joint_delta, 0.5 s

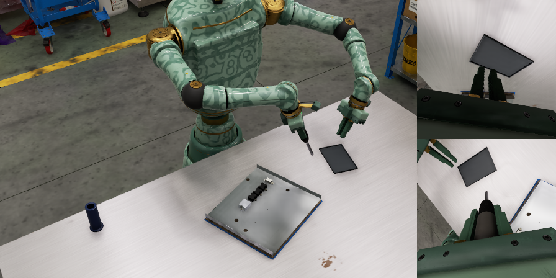R joints 92 12 -92 78 -107 76 -16, 520 60 206, 1 40 -92, 86 -48 -20, 29. L joints 69 55 -81 84 -99 74 -92, 501 276 84, 0 -45 -89, 100 -2 1, 10. Torso joints 327. Base. Camera 1606 -896 1380, -68 36 -64, 51 86 -5

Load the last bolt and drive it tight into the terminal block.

R602585391621463637491471 L639592397751225679692500 B500500500
